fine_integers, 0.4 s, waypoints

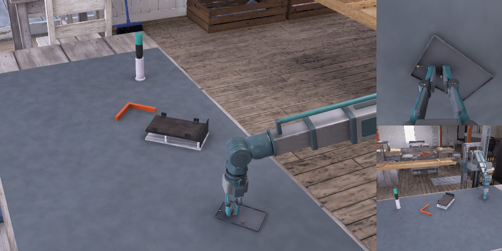R 644 -198 18, 1 0 -100, -97 25 -1, 14. Base. Camera 1311 812 1097, -38 -76 -54, -90 43 2
64409,-19792,1808,-19149,24785,-111,1414,0,0,0

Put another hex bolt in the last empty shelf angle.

64527,-19629,3101,-19329,25044,-642,1829,0,6,2
